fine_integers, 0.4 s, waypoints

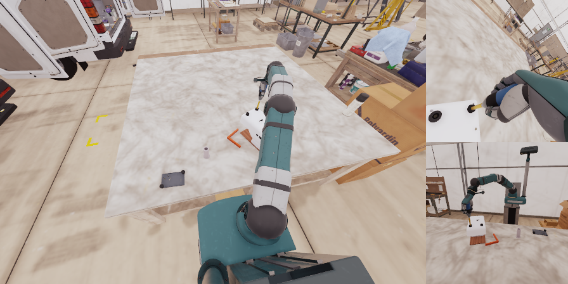R 766 -298 323, -9 -3 -100, 94 -32 -7, 28, tips 16 26 124, 24 68 125, 6 68 125. Base. Camera 12 161 896, 59 -10 -80, -17 -99 0
76563,-29754,32333,-25325,-18104,1361,2765,1580,2566,12404,2379,6832,12510,594,6830,12490,0,0,0

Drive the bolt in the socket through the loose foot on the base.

76551,-29779,31753,-25287,-18099,1362,1257,1779,5465,11404,2148,5293,11995,584,5762,12167,-1,2,-1
